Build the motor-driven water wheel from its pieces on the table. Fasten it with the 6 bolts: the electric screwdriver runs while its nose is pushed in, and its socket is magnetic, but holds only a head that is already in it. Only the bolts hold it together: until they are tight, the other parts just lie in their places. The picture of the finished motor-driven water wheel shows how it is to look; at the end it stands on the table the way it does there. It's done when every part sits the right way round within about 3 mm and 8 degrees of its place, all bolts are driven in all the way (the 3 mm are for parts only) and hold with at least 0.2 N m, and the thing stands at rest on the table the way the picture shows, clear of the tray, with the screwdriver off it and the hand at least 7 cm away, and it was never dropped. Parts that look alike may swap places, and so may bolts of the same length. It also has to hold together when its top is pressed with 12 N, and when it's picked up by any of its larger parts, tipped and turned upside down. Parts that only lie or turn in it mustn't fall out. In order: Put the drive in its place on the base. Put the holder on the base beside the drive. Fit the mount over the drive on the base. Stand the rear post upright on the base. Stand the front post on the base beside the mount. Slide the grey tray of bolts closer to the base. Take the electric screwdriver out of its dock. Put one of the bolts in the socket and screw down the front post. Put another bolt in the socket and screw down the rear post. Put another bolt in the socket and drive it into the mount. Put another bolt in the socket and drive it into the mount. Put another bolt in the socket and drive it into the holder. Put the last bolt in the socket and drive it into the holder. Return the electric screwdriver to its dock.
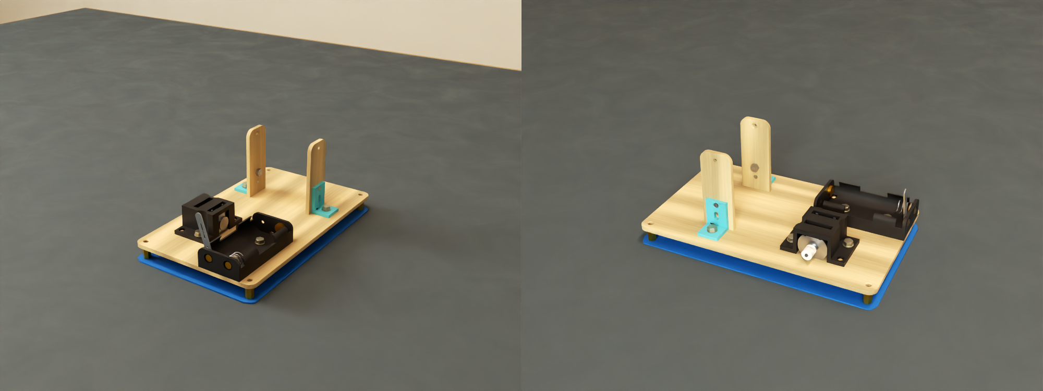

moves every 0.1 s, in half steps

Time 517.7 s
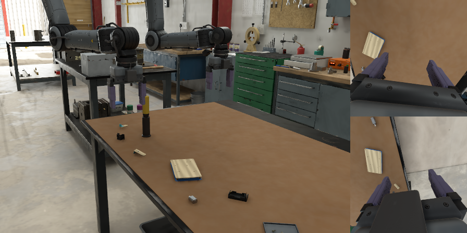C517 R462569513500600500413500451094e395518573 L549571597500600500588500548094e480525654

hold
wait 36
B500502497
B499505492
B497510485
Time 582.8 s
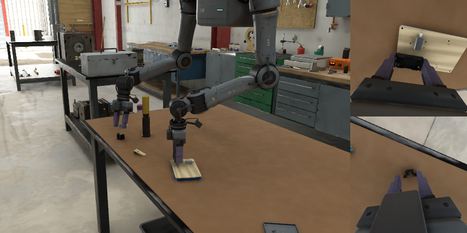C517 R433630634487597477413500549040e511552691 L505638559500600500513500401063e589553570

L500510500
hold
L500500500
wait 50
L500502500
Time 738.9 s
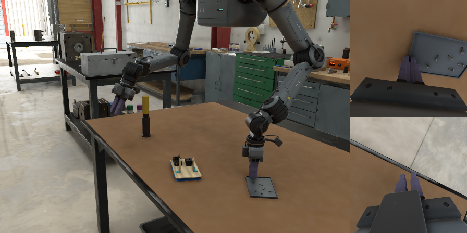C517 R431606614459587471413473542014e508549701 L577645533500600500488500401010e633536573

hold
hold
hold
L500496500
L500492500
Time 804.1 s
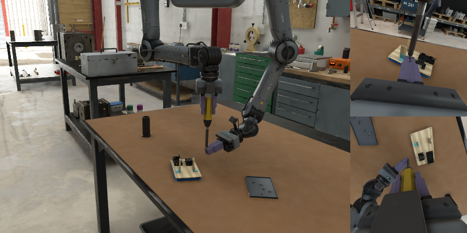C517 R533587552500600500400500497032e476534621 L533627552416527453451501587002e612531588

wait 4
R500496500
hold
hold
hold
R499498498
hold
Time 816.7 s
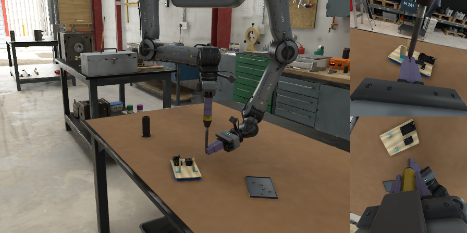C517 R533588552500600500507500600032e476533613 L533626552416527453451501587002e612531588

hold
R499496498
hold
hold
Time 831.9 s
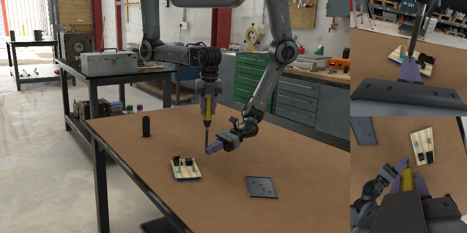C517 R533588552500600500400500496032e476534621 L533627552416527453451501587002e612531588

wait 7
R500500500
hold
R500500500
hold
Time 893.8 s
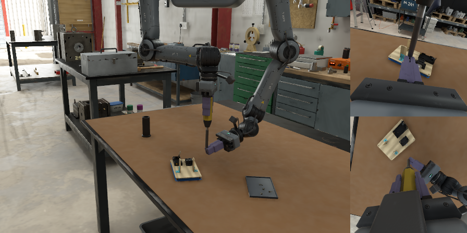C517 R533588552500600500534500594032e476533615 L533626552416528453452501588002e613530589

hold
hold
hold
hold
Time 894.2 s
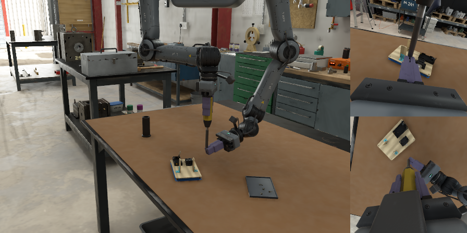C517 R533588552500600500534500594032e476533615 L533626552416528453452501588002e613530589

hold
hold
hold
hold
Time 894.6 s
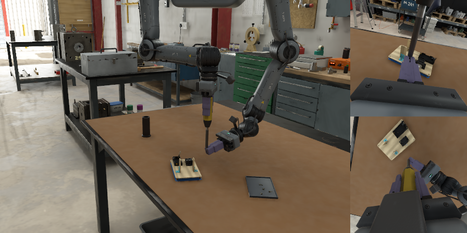C517 R533588552500600500534500594032e476533615 L533626552416528453452501588002e613530589

hold
hold
hold
hold
hold
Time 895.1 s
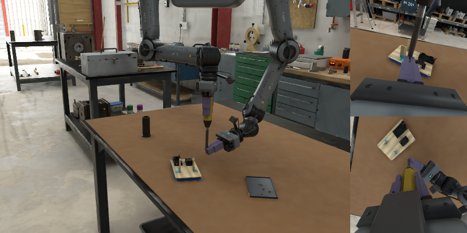C517 R533588552500600500534500594032e476533615 L533626552416528453452501588002e613530589

hold
hold
hold
hold
hold
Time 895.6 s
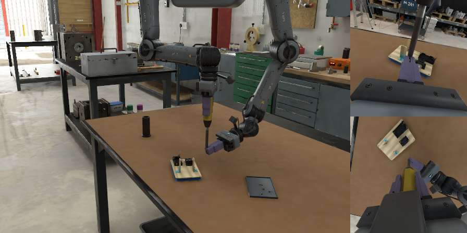C517 R533588552500600500534500594032e476533615 L533626552416528453452501588002e613530589

hold
hold
hold
hold
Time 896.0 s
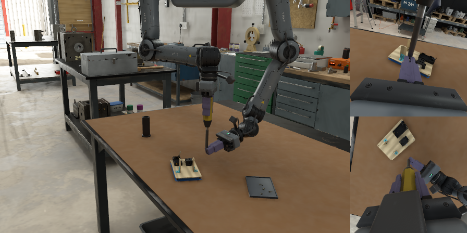C517 R533588552500600500534500594032e476533615 L533626552416528453452501588002e613530589

L500500500500500500514
L500500500500500500509
hold
hold
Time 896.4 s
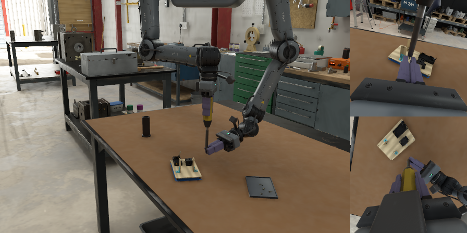C517 R533588552500600500534500594032e476533615 L533626552416528453452501588013e613530589

hold
hold
hold
L504502500
L510504505
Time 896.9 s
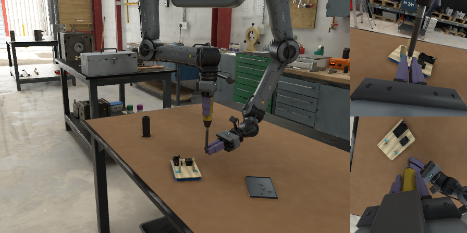C517 R533588552500600500534500594032e476533615 L534626552416528453452501588011e613530589

R497498497500496500500 L512504510
R489496494500492500500 L510502515499498498500
R473496485499480498500 L495498519503494497500
R455496477499466498500 L471496524504492494500
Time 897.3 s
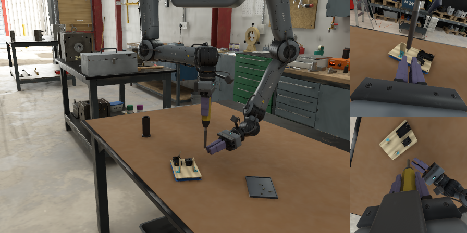C517 R530587550501600500526500596032e475533616 L535627555417529452450501587011e614530592

R435498469500452500500 L446496521503490492500
R419496461500440500500 L430498514505488492500
R414500460500438500500 L438506507504490494500
R419504461498442501500 L453518501503494497489e446514499
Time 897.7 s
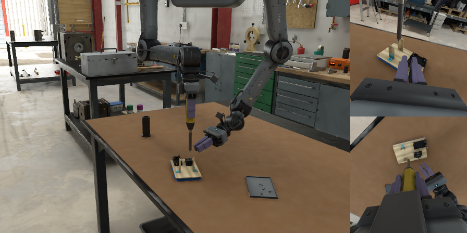C517 R514588542501600501484499599032e473534620 L522627559423535447443501582011e607531596

R437516469498452501500 L470524494
R455528479499466503500 L480522488
R479540489501480502500 L489518494
R497550497 L492512497
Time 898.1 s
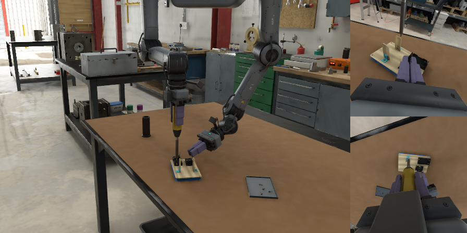C517 R503594537500600501458499591032e475534621 L517632557424536446443501582000e597533594

R504546500 L497506497
R504534500
R502520499
R499510498
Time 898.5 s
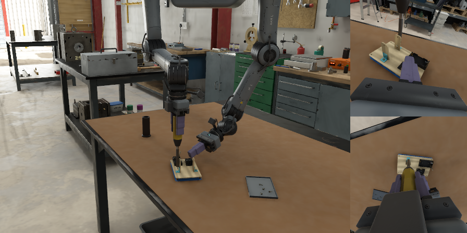C517 R504602537500600501457499590032e479534622 L516632557424536446443501582000e595533594

R497504499
R500500500
hold
hold
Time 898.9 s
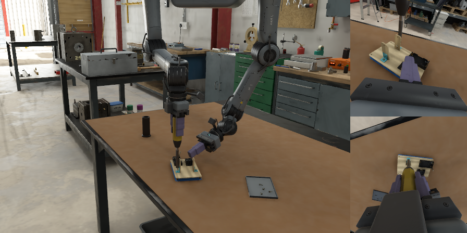C517 R504603537500600501458500591032e479534621 L516632557424536446443501582000e595533594

hold
hold
hold
hold
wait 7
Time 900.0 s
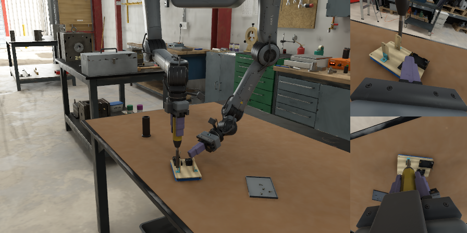C517 R504603537500600501458499591032e479534621 L516632557424536446443501582000e595533594

hold
hold
hold
hold
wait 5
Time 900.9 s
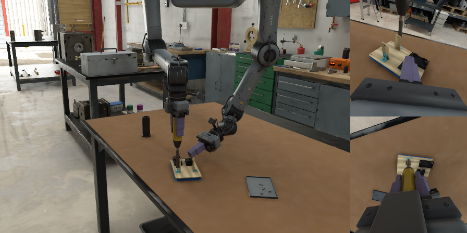C517 R504603537500600501458499591032e479534621 L516632557424536446443501582000e595533594

hold
hold
hold
hold
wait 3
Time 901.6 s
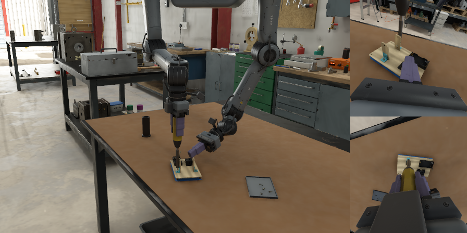C517 R504603537500600501458499591032e479534621 L516632557424536446443501582000e595533594

hold
hold
hold
hold
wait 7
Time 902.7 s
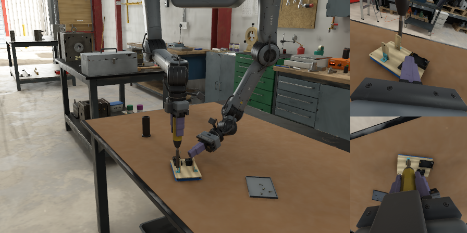C517 R504603537500600501458499591032e479534621 L516632557424536446443501582000e595533594

hold
hold
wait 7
L500502500
hold
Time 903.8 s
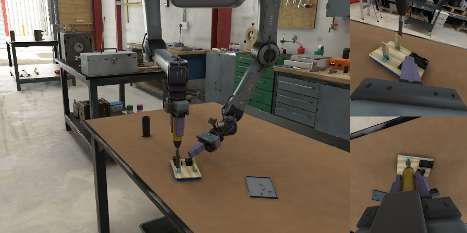C517 R504603537500600501458499591032e479534621 L516633557424536446443501582000e595533594

R500500500 L498504501
R502502499 L498506501
R503502501 L498508501
R500502500 L500508500
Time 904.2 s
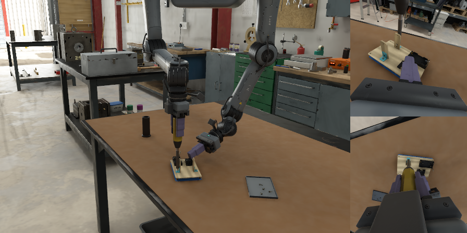C517 R504604537500600501458499591032e479534621 L516634557424536446443501582000e592534594

R500504500 L500508500
R500504500 L501508502
R500504500 L503508501501498497500
L505508502
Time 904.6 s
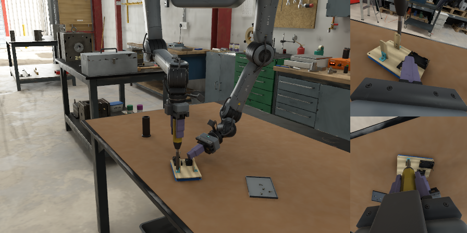C517 R504605537500600501458499591032e480534621 L516634557424535446442501582000e590534594

R500500500 L505508502501500497500
hold
hold
hold
hold
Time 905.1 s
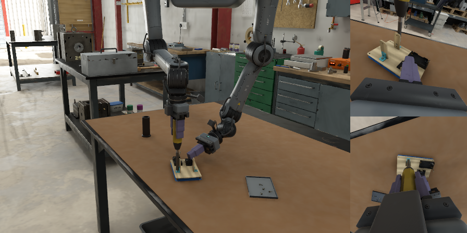C517 R504605537500600501458499591032e480534621 L516634557424535446442501582000e589534594

hold
hold
hold
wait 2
R501500502
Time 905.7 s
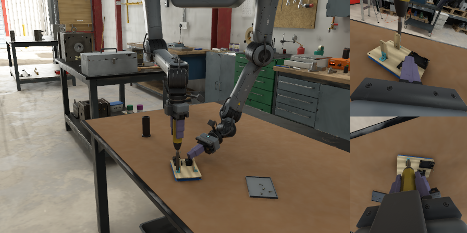C517 R504605537500600501458499591032e480534621 L516634557424535446442501582000e589534594

R500502500
R500504500
R502504499
R500506500
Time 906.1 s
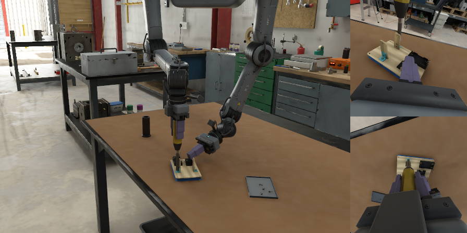C517 R504606537500600501458499591032e480534621 L516634557424535446442501582000e589534594

R501508502
R501510502
hold
R501508502
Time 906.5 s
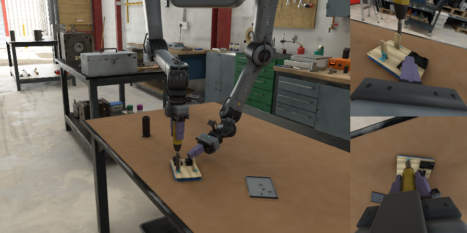C517 R504607537500600501458499591032e481534621 L516634557424535446442501582000e589534594

hold
R501508502
hold
R501508502
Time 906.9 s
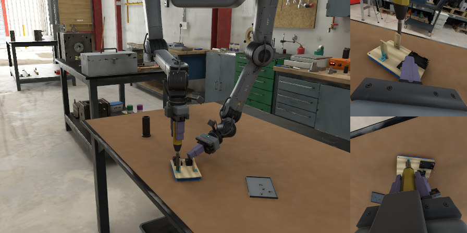C517 R504607537500600501458499591032e481534621 L516634557424535446442501582000e589534594

R501508502
R501508502
hold
R501508502
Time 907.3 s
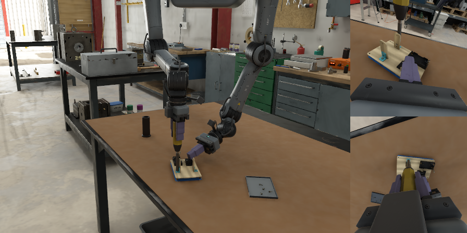C517 R504607537500600501458499591032e481534621 L516634557424535446442501582000e589534594

R501510502
hold
hold
hold
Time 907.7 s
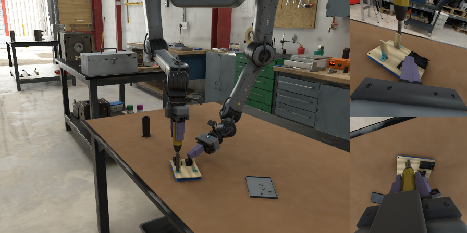C517 R504607537500600501458499591032e481534620 L516634557424535446442501582000e589534594

hold
hold
hold
R501510502497500499500
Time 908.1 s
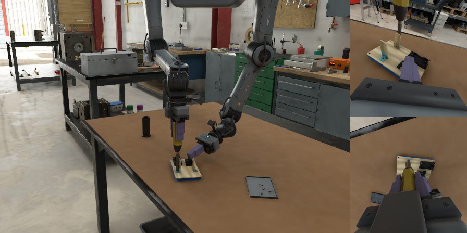C517 R504607537500600501458499591032e481534621 L516634557424535446442501582000e589534594

hold
hold
hold
hold
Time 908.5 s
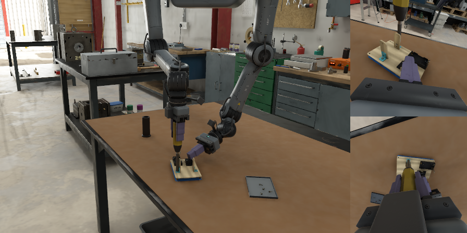C517 R504608537500600501457499590032e481534621 L516634557424535446442501582000e589534594

hold
hold
R501508502
hold
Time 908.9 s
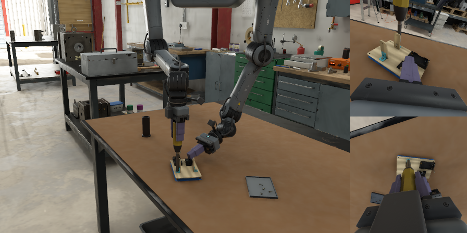C517 R504608537500600501457499591032e481534621 L516634557424535446442501582000e589534594

hold
hold
hold
hold
